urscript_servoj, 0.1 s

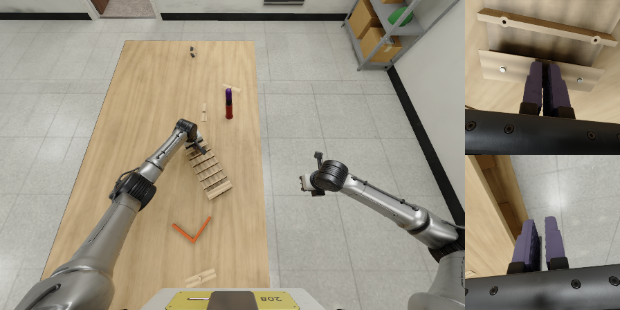R joints 24 62 -55 125 53 -85 56, 342 -299 951, 1 0 -100, 0 -100 0, 10. L joints 42 15 -50 50 41 -75 55, 589 200 808, 0 -1 -100, -51 86 -1, 7. Torso joints 490. Base. Head 0 69. Camera 216 0 1613, 37 0 -93, 0 -100 0
servoj([0.4265, 1.0740, -0.9561, 2.1864, 0.9279, -1.4832, 0.9746]) # right
rq_move(227) # right
servoj([0.7249, 0.2664, -0.8776, 0.8770, 0.7160, -1.3103, 0.9595]) # left
rq_move(237) # left
set_torso([0.490])
set_base([0.000, 0.000, 0.0000])
set_head([0.0001, 1.1958])

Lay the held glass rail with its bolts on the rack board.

servoj([0.7253, 0.2625, -0.8779, 0.8667, 0.7152, -1.3044, 0.9558]) # left
rq_move(255) # left
set_base([0.000, 0.000, 0.0001])
